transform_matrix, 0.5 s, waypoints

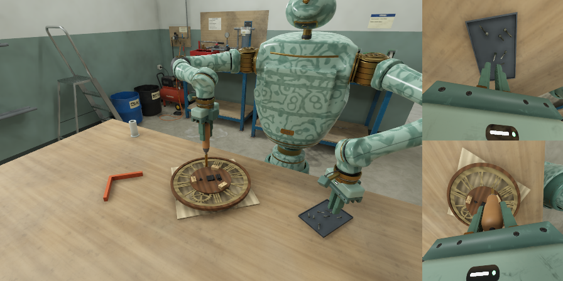R 461 -243 182, 1 0 -100, -100 10 -1, 35. L 463 234 43, 1 0 -100, -78 -63 0, 12. Base. Camera 1099 160 578, -75 -45 -49, -51 86 -1
right matrix: -0.096 -0.995 0.009 0.461 -0.995 0.096 -0.002 -0.243 0.001 -0.009 -1.000 0.182; gripper: 0.035
left matrix: 0.626 -0.779 0.008 0.463 -0.779 -0.626 -0.003 0.234 0.007 -0.004 -1.000 0.043; gripper: 0.012
base: 0.000 0.000 0.000

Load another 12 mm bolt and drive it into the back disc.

right matrix: -0.097 -0.995 0.004 0.460 -0.995 0.097 0.004 -0.243 -0.004 -0.004 -1.000 0.179; gripper: 0.024
left matrix: 0.626 -0.780 0.007 0.463 -0.780 -0.626 -0.003 0.234 0.007 -0.004 -1.000 0.043
